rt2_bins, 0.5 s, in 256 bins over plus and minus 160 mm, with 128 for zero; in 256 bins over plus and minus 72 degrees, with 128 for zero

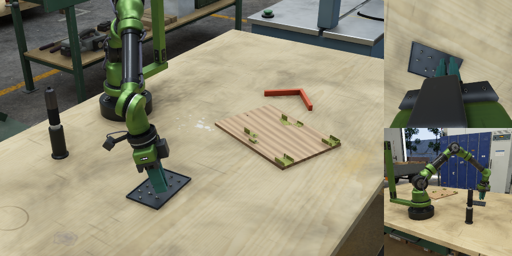R 403 -310 803, 21 14 -97, 56 -83 0, 11. Camera 1064 -1059 1503, -53 70 -48, 80 59 -2

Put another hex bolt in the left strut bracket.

0 126 126 124 140 111 128 225
